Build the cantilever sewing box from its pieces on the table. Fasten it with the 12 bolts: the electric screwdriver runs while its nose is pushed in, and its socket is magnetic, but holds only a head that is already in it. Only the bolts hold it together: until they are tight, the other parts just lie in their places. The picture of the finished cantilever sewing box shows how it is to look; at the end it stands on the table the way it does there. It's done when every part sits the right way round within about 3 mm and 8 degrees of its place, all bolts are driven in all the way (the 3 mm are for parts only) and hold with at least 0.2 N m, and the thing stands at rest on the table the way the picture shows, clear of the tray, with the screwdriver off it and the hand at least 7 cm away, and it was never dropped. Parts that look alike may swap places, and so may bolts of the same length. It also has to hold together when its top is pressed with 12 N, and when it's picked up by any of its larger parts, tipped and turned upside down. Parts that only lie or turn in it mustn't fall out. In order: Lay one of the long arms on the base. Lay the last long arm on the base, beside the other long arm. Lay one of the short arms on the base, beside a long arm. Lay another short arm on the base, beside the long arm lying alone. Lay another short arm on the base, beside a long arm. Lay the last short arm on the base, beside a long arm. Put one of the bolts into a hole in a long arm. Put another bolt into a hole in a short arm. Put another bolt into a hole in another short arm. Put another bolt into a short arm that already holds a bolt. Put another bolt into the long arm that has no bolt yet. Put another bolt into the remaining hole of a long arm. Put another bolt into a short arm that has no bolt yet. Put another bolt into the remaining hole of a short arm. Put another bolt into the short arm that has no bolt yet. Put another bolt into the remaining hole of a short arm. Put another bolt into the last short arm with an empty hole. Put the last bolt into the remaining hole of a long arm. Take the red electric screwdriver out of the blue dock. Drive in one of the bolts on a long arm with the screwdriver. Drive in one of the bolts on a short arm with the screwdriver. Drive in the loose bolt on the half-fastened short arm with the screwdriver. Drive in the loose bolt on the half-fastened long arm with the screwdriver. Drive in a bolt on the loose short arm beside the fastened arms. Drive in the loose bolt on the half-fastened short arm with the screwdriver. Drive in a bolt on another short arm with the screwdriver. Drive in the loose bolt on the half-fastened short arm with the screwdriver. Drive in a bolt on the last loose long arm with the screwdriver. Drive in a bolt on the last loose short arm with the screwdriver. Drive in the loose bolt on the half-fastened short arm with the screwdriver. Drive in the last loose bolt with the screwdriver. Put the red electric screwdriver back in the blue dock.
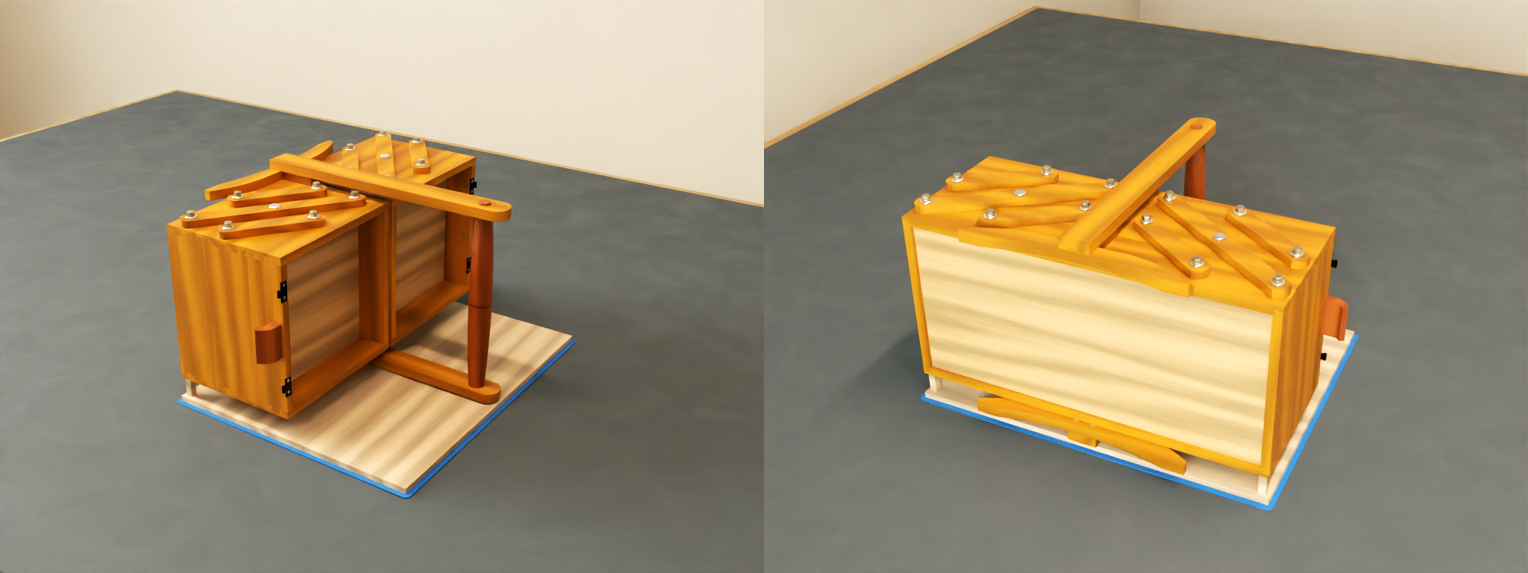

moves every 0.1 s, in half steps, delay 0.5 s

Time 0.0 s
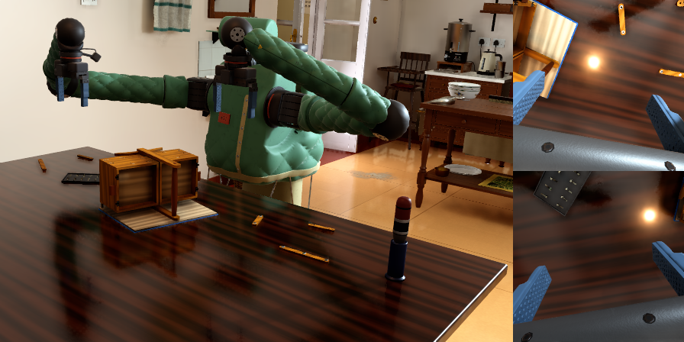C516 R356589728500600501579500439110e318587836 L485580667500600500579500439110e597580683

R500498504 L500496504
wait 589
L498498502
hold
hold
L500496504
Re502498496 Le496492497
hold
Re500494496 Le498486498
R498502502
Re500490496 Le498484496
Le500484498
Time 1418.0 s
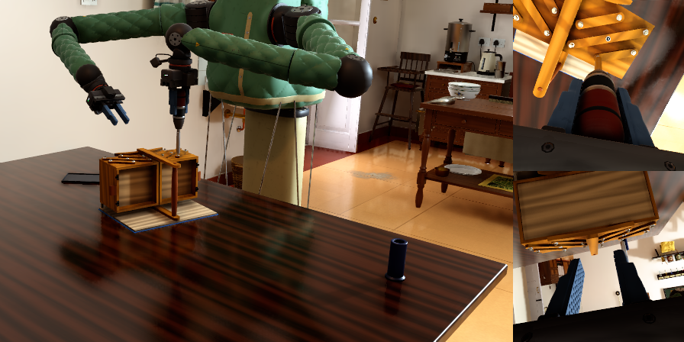C516 R395603728560556443569500573033e311542872 L444587699499600500561500579035e567549675

hold
L502502502
hold
hold
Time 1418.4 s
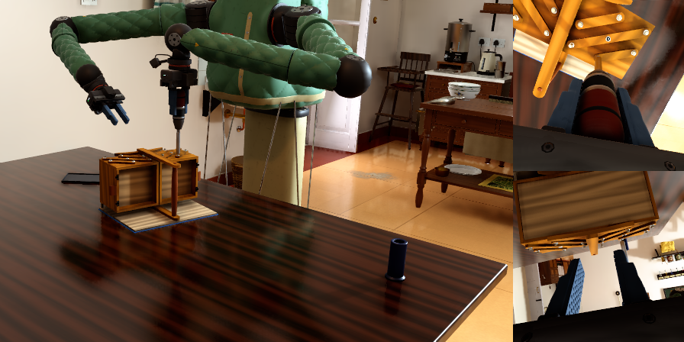C516 R395603728560556443569500573033e311542872 L443588699500600500561500579035e566549675

L502502502
L502504502
hold
hold
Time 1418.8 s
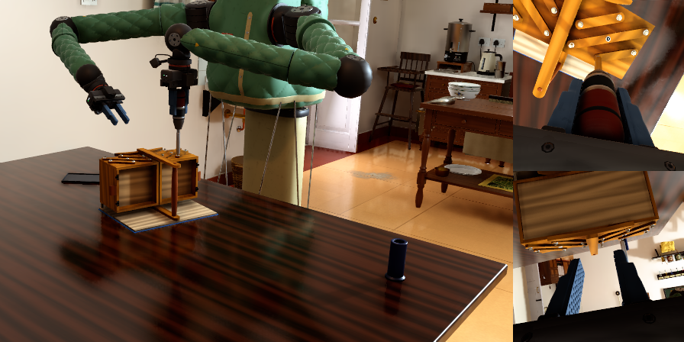C516 R395603728560556443569500573033e311542872 L443588699499600501561500579035e566549675

hold
hold
L502504502
hold
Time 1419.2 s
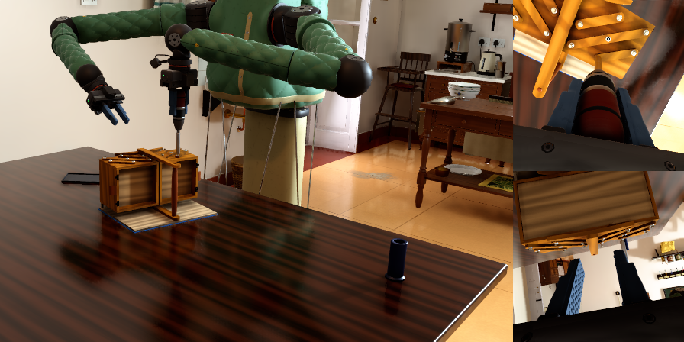C516 R395603728560556443569500573033e311542872 L443588699499600501561500579035e566549675

hold
hold
hold
hold
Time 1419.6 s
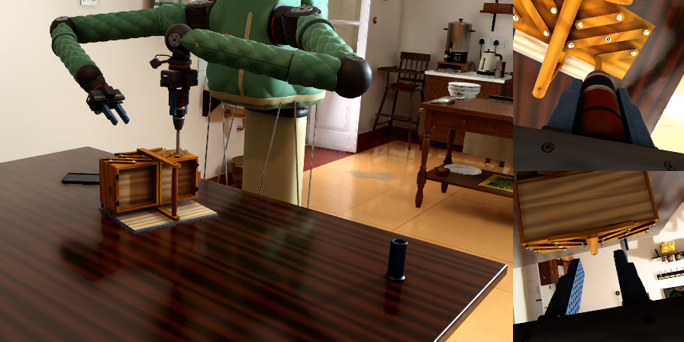C516 R395603728560556443569500573033e311542872 L443588699499600501561500579035e566549675

hold
hold
L504504503
hold
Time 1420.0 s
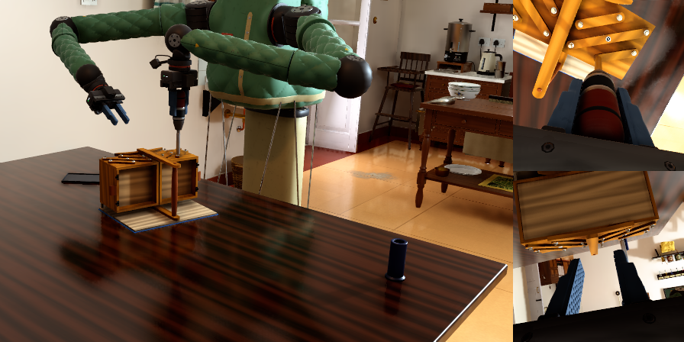C516 R395603728560556443569500573033e311542872 L443588699499600501561500579035e566550675

hold
L502502502
L502504500
hold
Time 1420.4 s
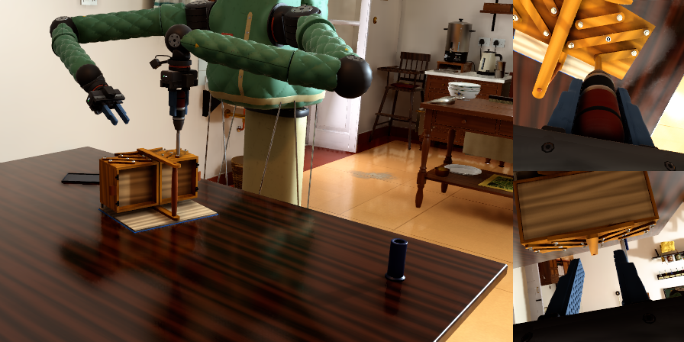C516 R395603728560556443569500573033e311542872 L443588699499600501561500579035e566550675

hold
hold
hold
L502504502
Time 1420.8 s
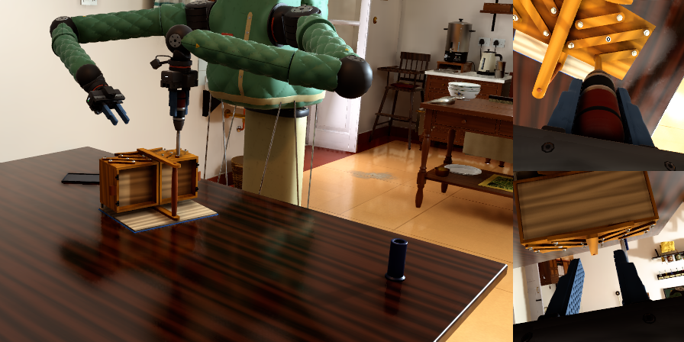C516 R395603728560556443569500573033e311542872 L444589699499600500561500579035e567550675

hold
hold
hold
hold
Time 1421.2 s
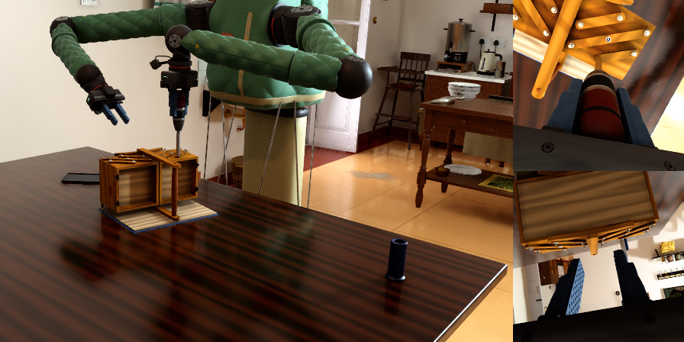C516 R395603728560556443569500573033e311542872 L443589699499600501561500580035e567550675

hold
hold
hold
hold
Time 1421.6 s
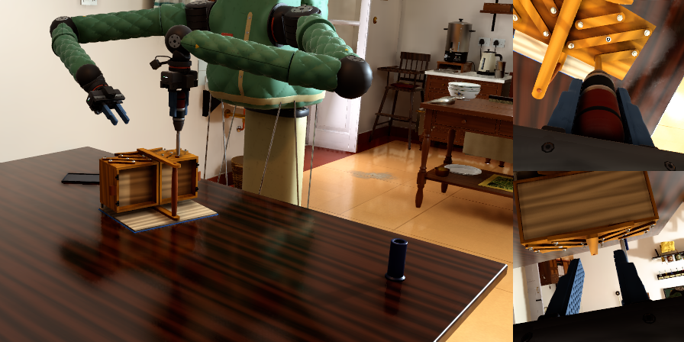C516 R395603728560556443569500573033e311542872 L443589699499600501561500579035e566550675

hold
hold
hold
hold
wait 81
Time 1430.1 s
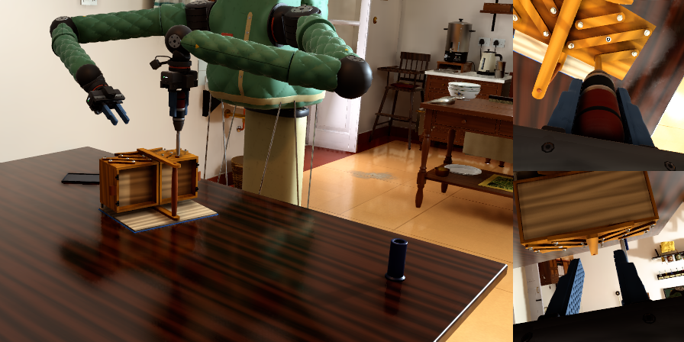C516 R395603728560556443569500573033e311542872 L443589699499600501561500579035e566550675

hold
hold
hold
hold
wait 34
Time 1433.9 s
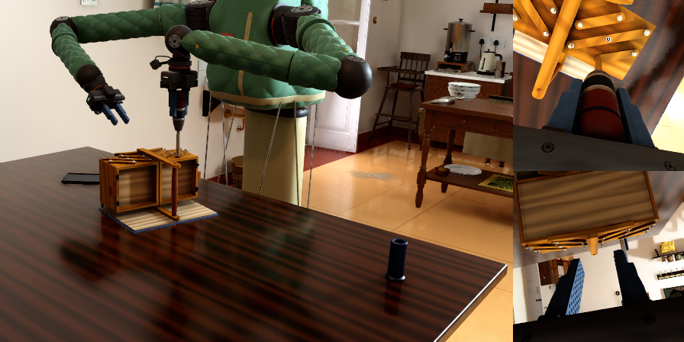C516 R395603728560556443569500573033e311542872 L443589699499600501561500579035e566550675

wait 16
L502492502
L500474502
L489464489
L468462470
L457474461
L461486464e457494493
L477494479
L493496491
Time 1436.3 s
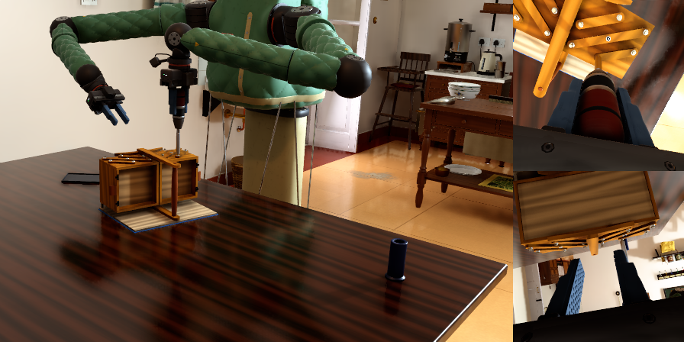C516 R395603728560556443569500573033e311542872 L443586698500600501561500579035e566549675

hold
hold
hold
hold
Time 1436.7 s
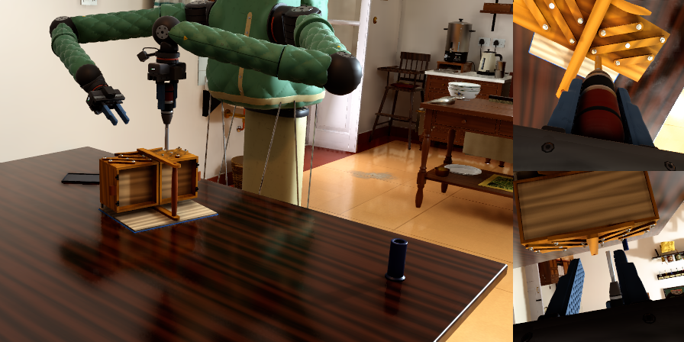C516 R395603728560556443569500573033e311541872 L435583691500600501561500579035e559547673

hold
hold
hold
hold
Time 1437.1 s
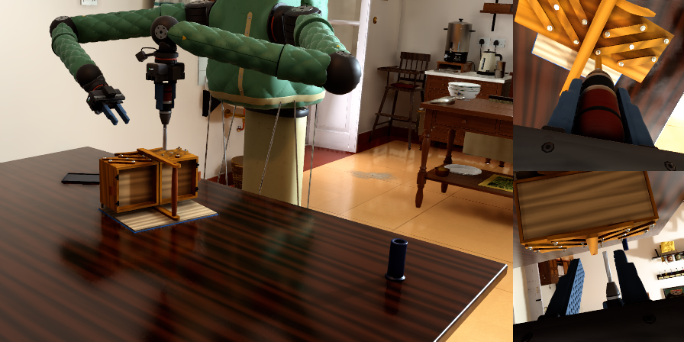C516 R395602728560556443569500573033e311541872 L435583690499600500561500579035e558547673

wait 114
L500496502
L494502503
L491508505
L493510505
L498506502
L502502502
L502500502
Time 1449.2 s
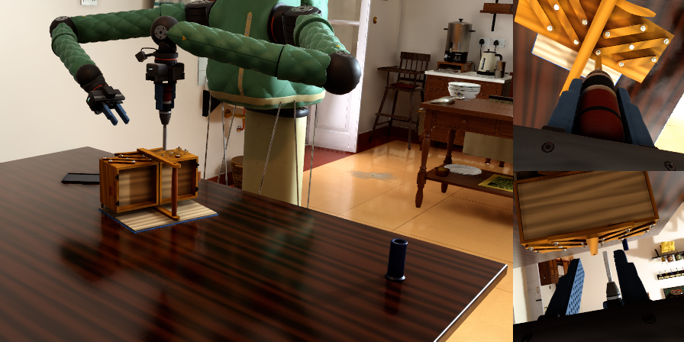C516 R395603728560556443569500573033e311541872 L434583690500600500561500579035e558547673

hold
L502498500
hold
L502498502
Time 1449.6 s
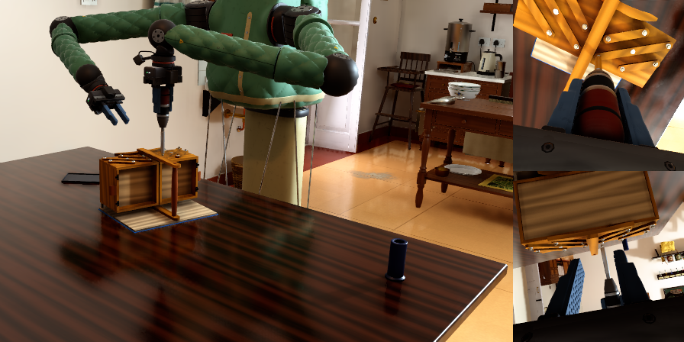C516 R395603728560556443569500573033e311541872 L433585690500600500561500579035e557548673

L504498503
hold
L502496502
L502498502
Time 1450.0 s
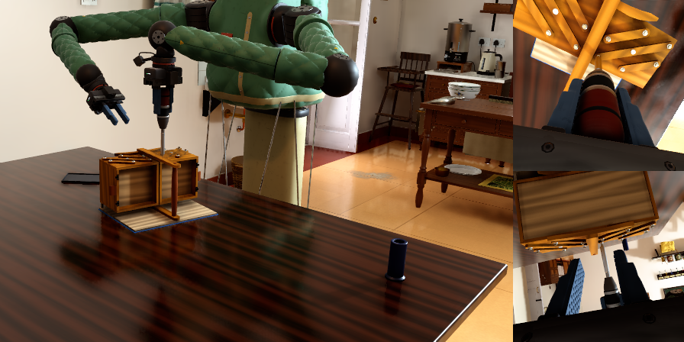C516 R395603728560556443569500573033e311541872 L433586690500600500561500579035e557549673

hold
L502500502
hold
hold
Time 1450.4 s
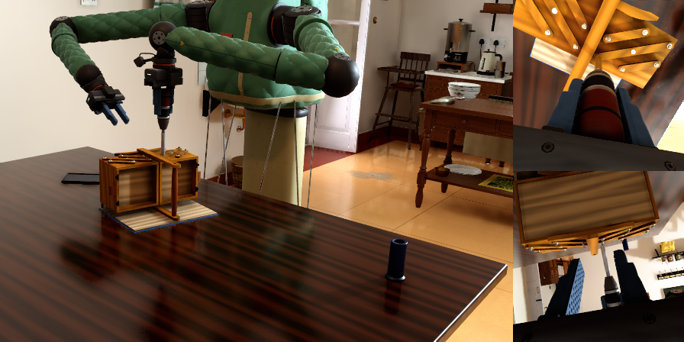C516 R395603728560556443569500573033e311541872 L433587690499600500561500579035e557549673

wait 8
L502502502
hold
L502502500
L502502500
L502504500
hold
L504502502
L504502503
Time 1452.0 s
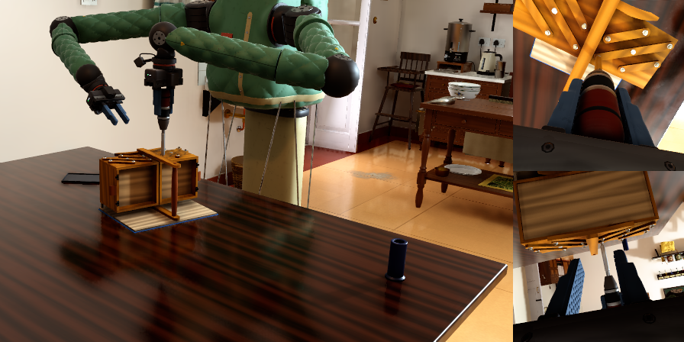C516 R395603728560556443569500573033e311541872 L433587691499600500561500579035e557549674

L502504504
hold
hold
L500502502
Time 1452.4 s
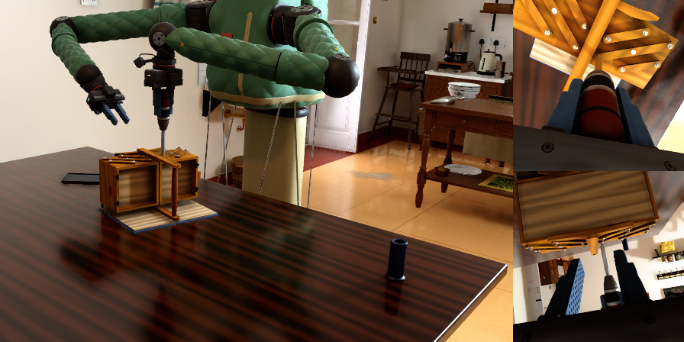C516 R395603728560556443569500573033e311542872 L433587690499600501561500579035e557549674

hold
L500504500
hold
hold
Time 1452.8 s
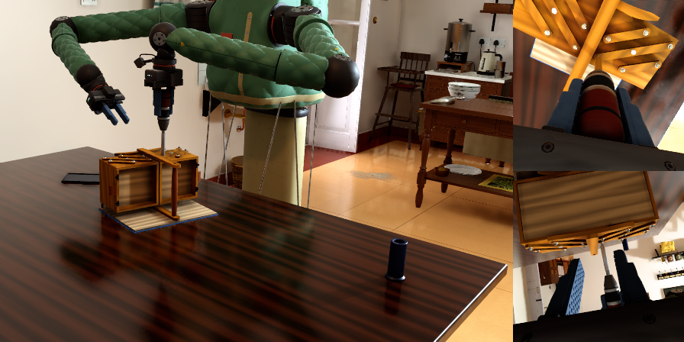C516 R395603728560556443569500573033e311542872 L433587691499600500561500579035e557549674

hold
hold
hold
hold
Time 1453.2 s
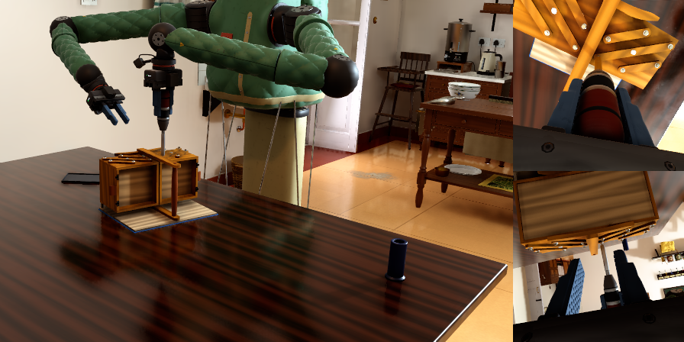C516 R395603728560556443569500573033e311542872 L433588690500600501561499579035e557549674

hold
L502504502
hold
hold
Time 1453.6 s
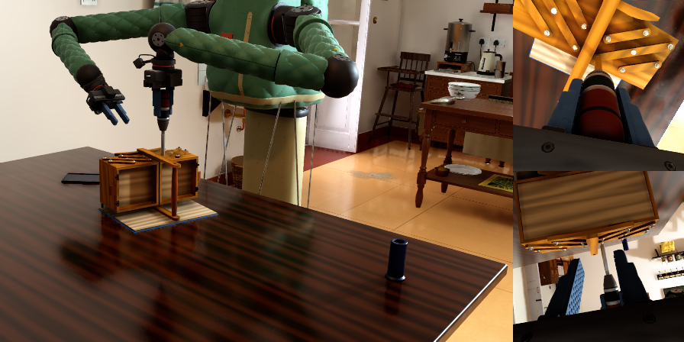C516 R395603728560556443569500573033e311542872 L433588690500600501561499579035e557549674

hold
hold
L502504502
hold
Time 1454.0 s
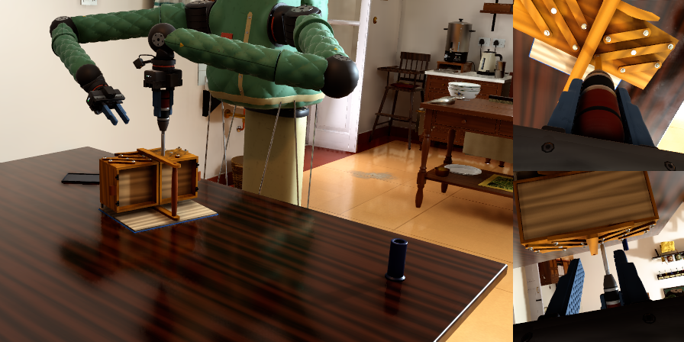C516 R395603728560556443569500573033e311542872 L433588690500600501561500579035e557550674

hold
hold
L502504502
hold
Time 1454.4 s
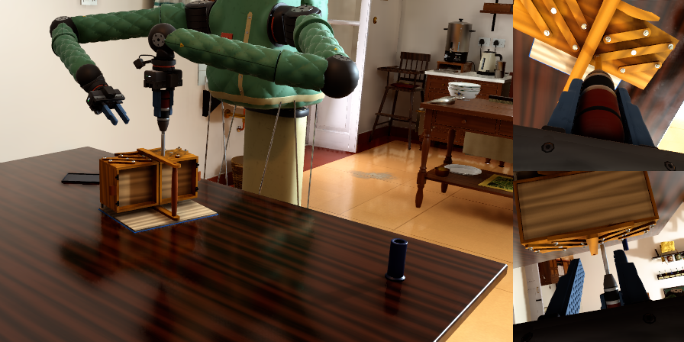C516 R395603728560556443569500573033e311542872 L433588690500600501561500579035e557550674

hold
hold
hold
L502504502
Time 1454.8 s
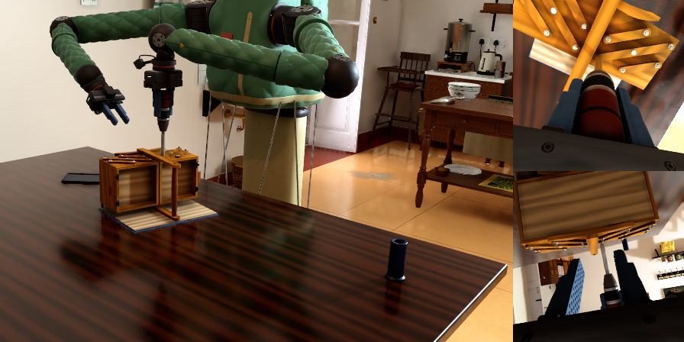C516 R395603728560556443569500573033e311542872 L433588690500600501561500579035e557550674

hold
hold
hold
hold
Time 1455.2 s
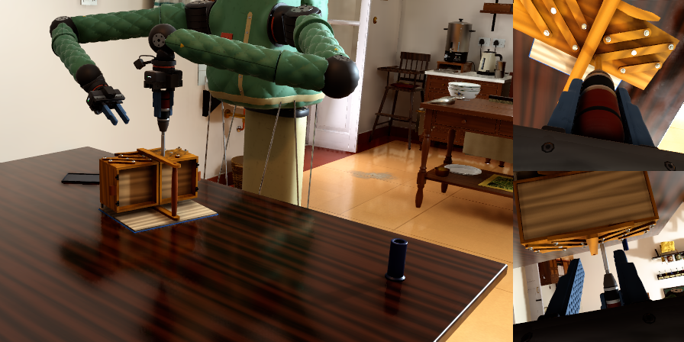C516 R395603728560556443569500573033e311542872 L433588691500600500561500579035e557550674

hold
hold
L502504502
hold
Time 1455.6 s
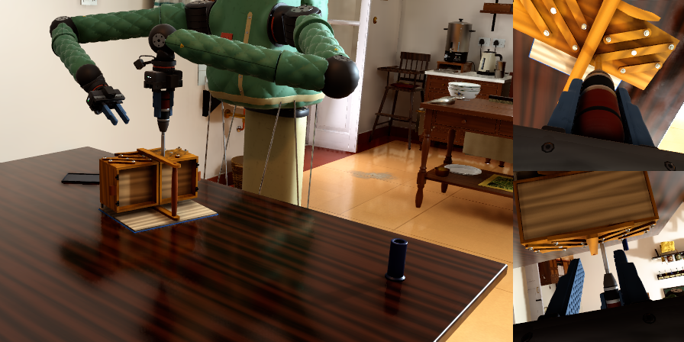C516 R395603728560556443569500573033e311542872 L433588691500600500561500579035e557550674

hold
hold
L502504502
hold
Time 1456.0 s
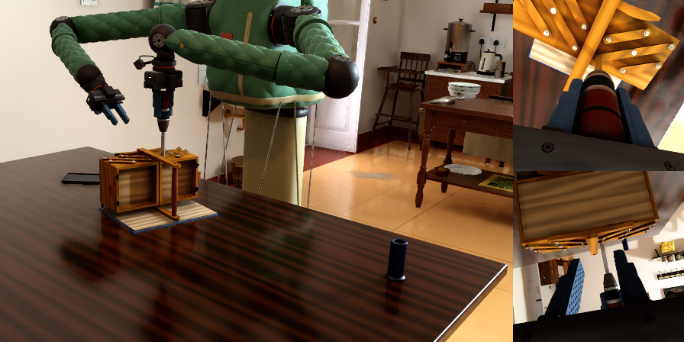C516 R395603728560556443569500573033e311542872 L433588691500600500561500579035e557550674

hold
L502506502
hold
hold
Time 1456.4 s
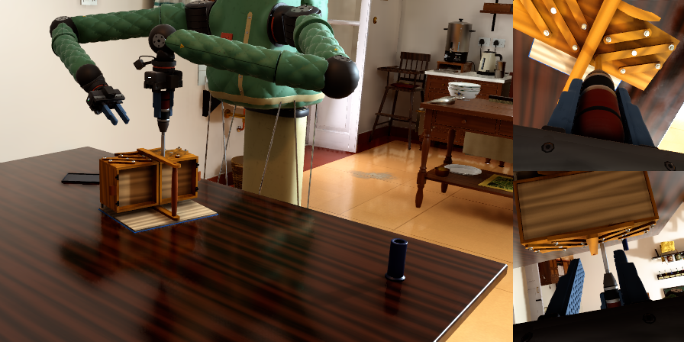C516 R395603728560556443569500573033e311542872 L433589691500600500561500580035e557550674

hold
hold
hold
hold
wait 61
